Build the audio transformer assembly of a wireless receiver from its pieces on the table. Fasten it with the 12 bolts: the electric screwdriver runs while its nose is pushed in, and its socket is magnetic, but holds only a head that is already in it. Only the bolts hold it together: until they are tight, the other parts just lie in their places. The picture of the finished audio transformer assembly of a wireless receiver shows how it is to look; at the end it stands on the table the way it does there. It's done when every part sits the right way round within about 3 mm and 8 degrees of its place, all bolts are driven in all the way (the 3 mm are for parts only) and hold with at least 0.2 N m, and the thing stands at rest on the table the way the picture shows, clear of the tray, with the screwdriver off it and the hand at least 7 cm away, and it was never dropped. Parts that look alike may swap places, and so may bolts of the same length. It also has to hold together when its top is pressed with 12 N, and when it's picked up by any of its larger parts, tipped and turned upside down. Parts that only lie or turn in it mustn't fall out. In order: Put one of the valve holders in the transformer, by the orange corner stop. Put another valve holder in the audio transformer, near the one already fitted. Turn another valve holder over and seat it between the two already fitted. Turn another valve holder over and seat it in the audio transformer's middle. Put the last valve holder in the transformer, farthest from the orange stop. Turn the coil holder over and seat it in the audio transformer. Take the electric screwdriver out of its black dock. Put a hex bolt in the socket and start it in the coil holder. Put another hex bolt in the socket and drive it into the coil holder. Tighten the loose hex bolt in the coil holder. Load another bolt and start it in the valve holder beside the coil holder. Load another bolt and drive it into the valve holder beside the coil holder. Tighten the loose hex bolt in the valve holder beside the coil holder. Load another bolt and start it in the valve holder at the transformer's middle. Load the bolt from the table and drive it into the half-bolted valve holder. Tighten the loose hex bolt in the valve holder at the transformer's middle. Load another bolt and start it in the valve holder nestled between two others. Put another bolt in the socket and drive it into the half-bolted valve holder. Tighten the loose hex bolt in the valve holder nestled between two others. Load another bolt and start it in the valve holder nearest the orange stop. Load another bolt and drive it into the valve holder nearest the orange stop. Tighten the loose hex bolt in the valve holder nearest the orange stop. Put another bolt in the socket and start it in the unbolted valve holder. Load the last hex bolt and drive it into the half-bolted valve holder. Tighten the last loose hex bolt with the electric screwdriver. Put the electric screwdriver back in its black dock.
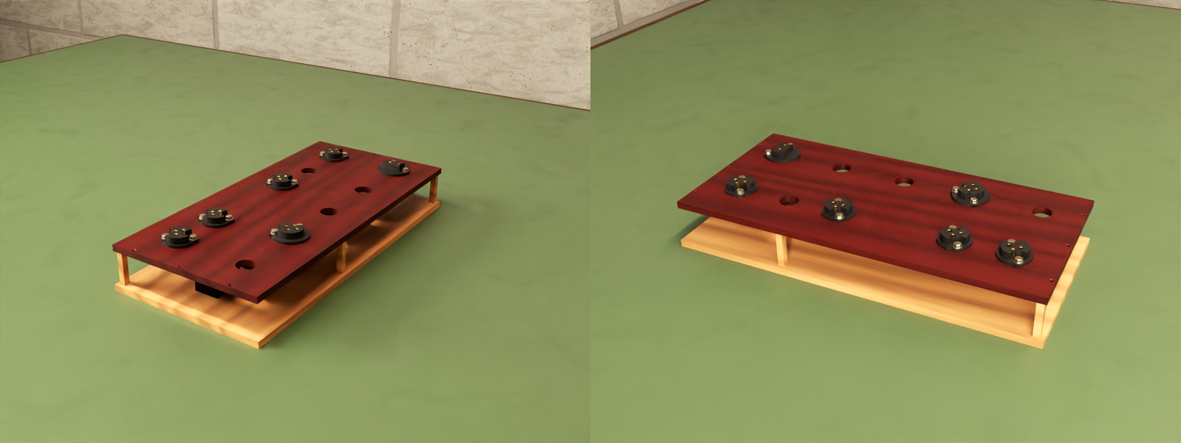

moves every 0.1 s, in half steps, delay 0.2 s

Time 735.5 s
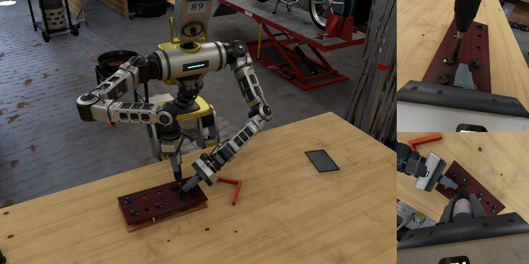C534 R479713515513599498478501403034e402664538 L483747522425553461454501589000e565709603

hold
R496494504502500499500
R493494504501500497500
R493494504501500497500
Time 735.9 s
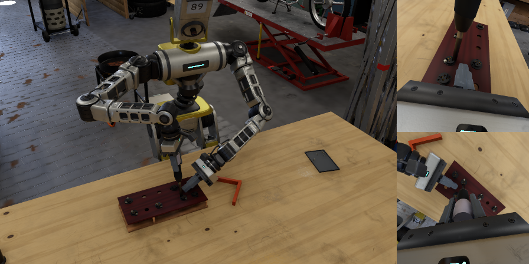C534 R479713515513599498478501403034e402664538 L483747522425553461454501589000e565709603

R494494505501500497500
R494494505
R496494506501500497500
R496494506
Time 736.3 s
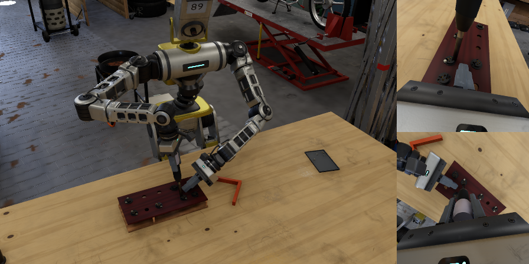C534 R478713515516599498477501403034e401664539 L483747522425553461454501589000e565709603

hold
hold
hold
hold
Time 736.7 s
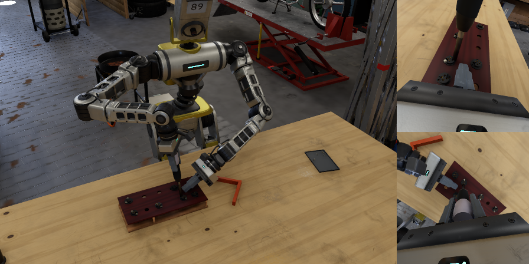C534 R478713515517599497477501403034e400664539 L483747522425553461454501589000e565709603

hold
hold
hold
hold
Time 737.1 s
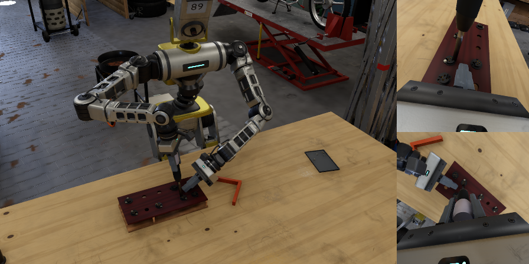C534 R478713515517599497477501403034e400664539 L483747522425553461454501589000e565709603

hold
hold
hold
hold
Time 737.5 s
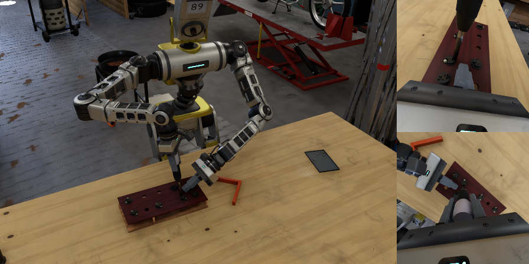C534 R478713515517598497477501403034e400664539 L483747522425553461454501589000e565709603

hold
hold
hold
hold
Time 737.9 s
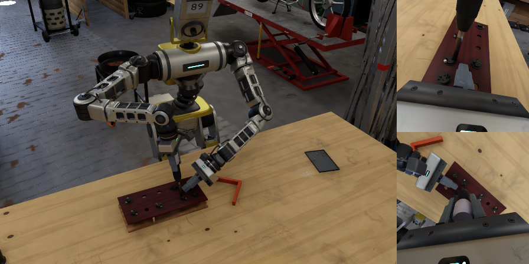C534 R478713515517598497477501403034e400664539 L483747522425553461454501589000e565709603

R494496505
R494496505502500499500
R492496506501500497500
R492496506501500497500
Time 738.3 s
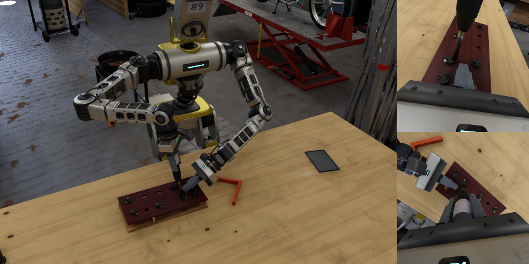C534 R478713515517598497477501403034e400664539 L483747522425553461454501589000e565709603

R490494507501500497500
R490494507501498497500
hold
R494494505502500499500
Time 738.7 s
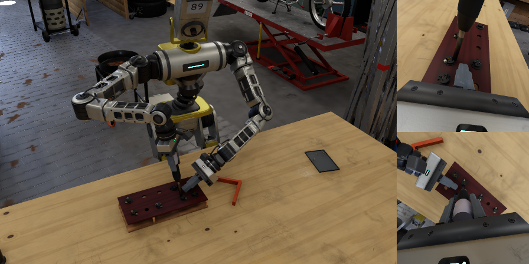C534 R477713516520598496477501403034e398664541 L483747522425553461454501589000e565709603

hold
hold
hold
hold
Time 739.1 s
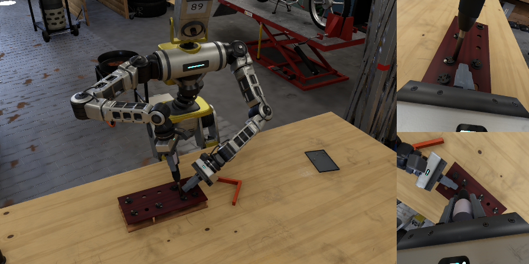C534 R477713516521598496478501403034e397664541 L483747522425553461454501589000e565709603

hold
hold
hold
hold
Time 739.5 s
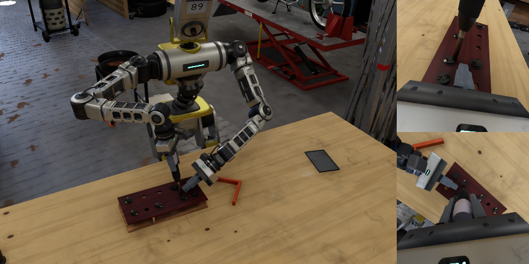C534 R477713516521598496478501403034e397664541 L483747522425553461454501589000e565709603

hold
hold
hold
hold
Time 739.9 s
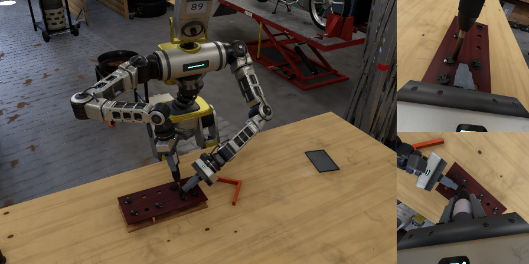C534 R477713516521598496478501403034e397664541 L483747522425553461454501589000e565709603

hold
hold
hold
hold
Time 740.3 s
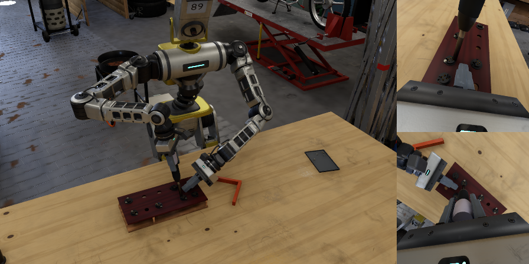C534 R477713516521598496478501403034e396664541 L483747522425553461454501589000e565709603

hold
hold
R491492504502500499500
R489492505503500496500
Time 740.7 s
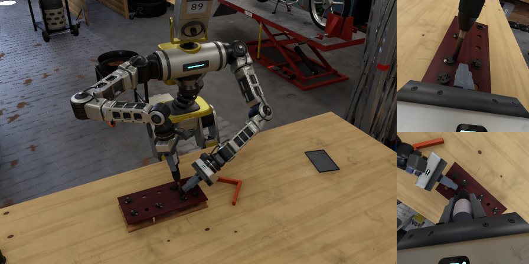C534 R477713516521598496478501403034e396664541 L483747522425553461454501589000e565709603

R488492504
R489494505501500497500
R489494505
R489494505503500496500
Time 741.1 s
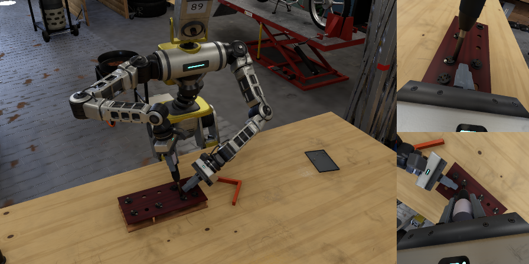C534 R476713516523597496478501403034e395664542 L483747522425553461454501589000e565709603

hold
hold
hold
hold
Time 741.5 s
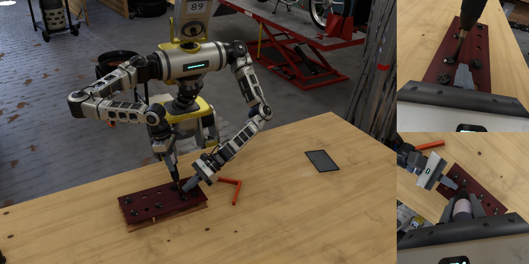C534 R475713516526597495478501403034e393664544 L483747522425553461454501589000e565709603

hold
hold
hold
hold
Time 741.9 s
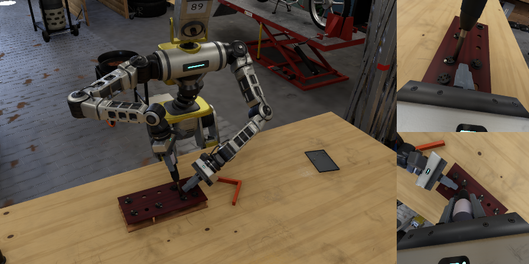C534 R475713516526596495477501403034e393664544 L483747522425553461454501589000e565709603

hold
hold
hold
hold
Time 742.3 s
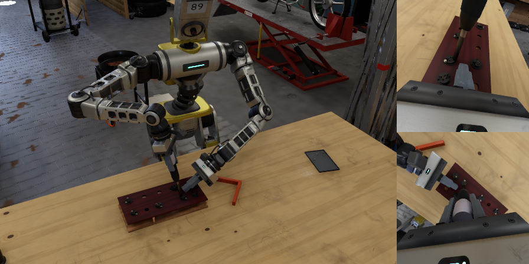C534 R475713516526597495478501403034e393664544 L483747522424553461454501589000e565709603

hold
hold
hold
hold
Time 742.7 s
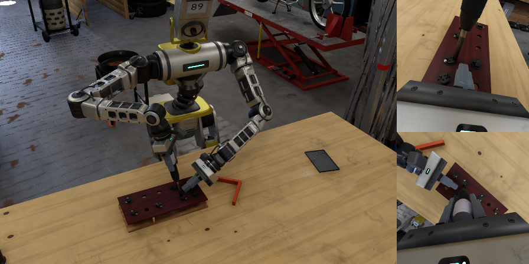C534 R475713516526597495478501403034e393664544 L483747522424553461454501589000e565709603

hold
hold
hold
hold
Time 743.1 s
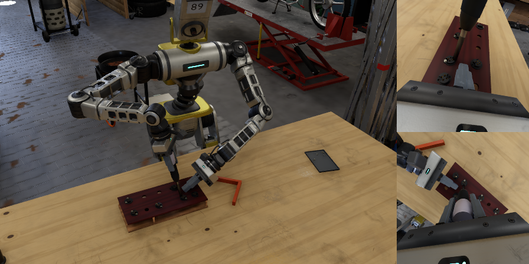C534 R475713516526597495478501403034e393664544 L483747522425553461454501589000e565709603

hold
hold
hold
R496492504
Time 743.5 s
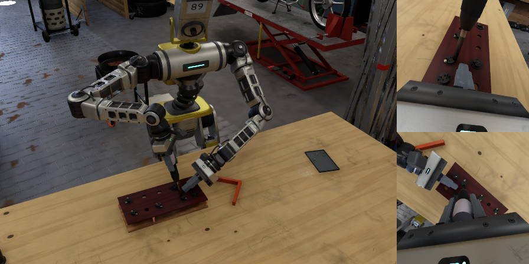C534 R475713516526597495477501403034e393664544 L483747522425553461454501589000e565709603

hold
hold
hold
hold
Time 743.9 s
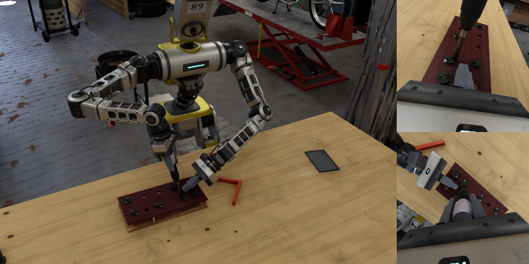C534 R475713516526596495478501403034e393664544 L483747522425553461454501589000e565709603

hold
hold
hold
hold
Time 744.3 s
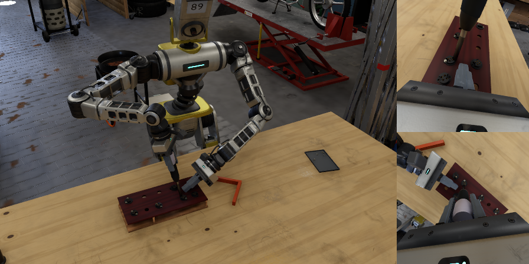C534 R475713516526597495477501403034e393664544 L483747522424553461454501589000e565709603

hold
hold
hold
hold
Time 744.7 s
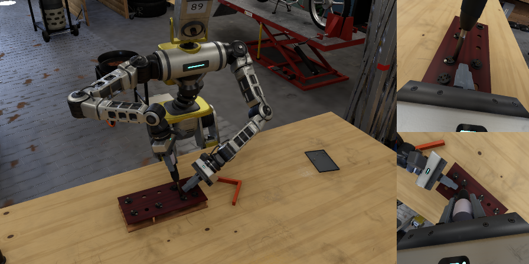C534 R475713516526597495478501403034e393664544 L483747522424553461454501589000e565709603

hold
hold
hold
hold
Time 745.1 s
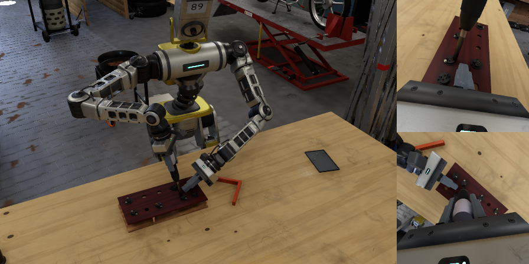C534 R475713516526597495478501403034e393664544 L483747522424553461454501589000e565709603

hold
hold
hold
hold
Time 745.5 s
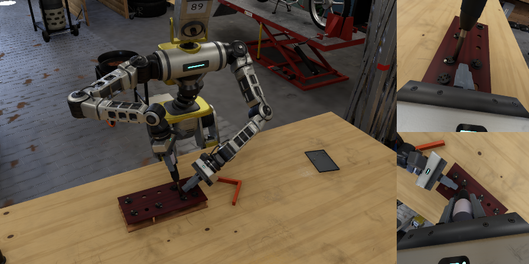C534 R475713516526596495478501403034e393664544 L483747522425553461454501589000e565709603

hold
hold
hold
hold
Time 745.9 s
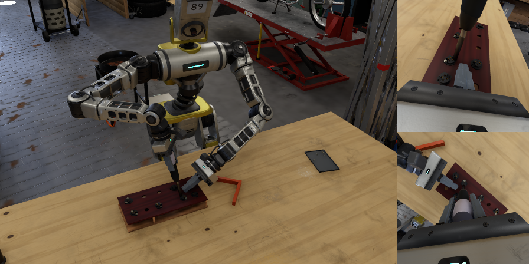C534 R475713516526596495478501403034e393664544 L483747522424553461454501589000e565709603

hold
hold
hold
hold
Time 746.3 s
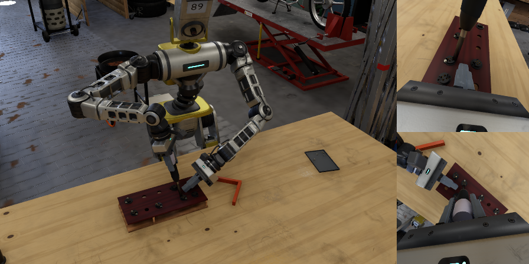C534 R475713516526596495478501403034e393664544 L483747522424553461454501589000e565709603

hold
hold
hold
hold
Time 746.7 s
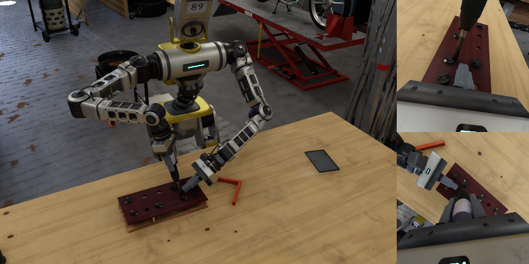C534 R475713516526596495477501403034e393664544 L483747522425553461454501589000e565709603

hold
hold
R493492504
R491492504502500499500
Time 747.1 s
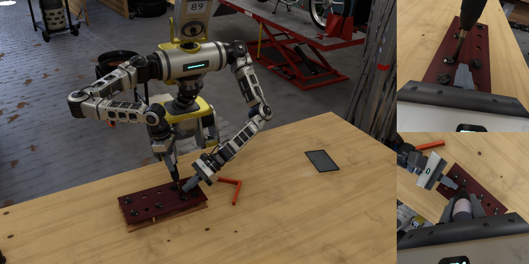C534 R475713516526596495478501403034e393664544 L483747522425553461454501589000e565709603

R489492505501500497500
R489492505501500497500
R490492507
R493494508500498500500
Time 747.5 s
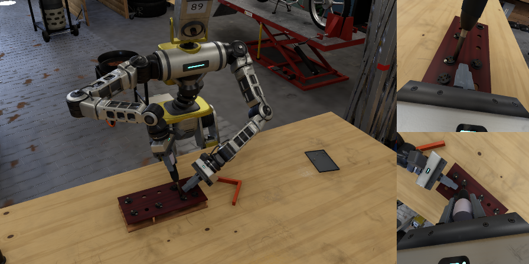C534 R474713516528596495477502403034e392664545 L483747522425553461454501589000e565709603

R495492507
R496494504503500501500
R496492504
hold
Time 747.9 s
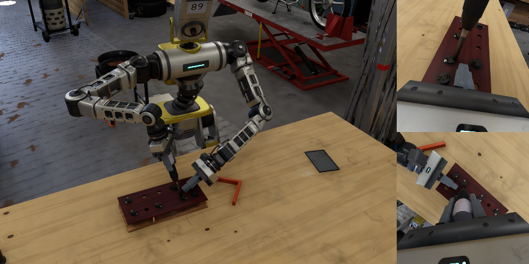C534 R474713516529595495478501402034e390664546 L483747522424553461454501589000e565709603

hold
hold
hold
hold
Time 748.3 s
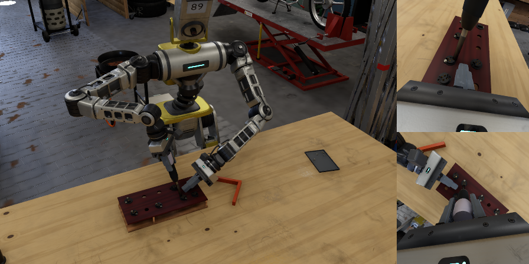C534 R473713516530595495477502403034e390664546 L483747522424553461454501589000e565709603

hold
hold
hold
hold
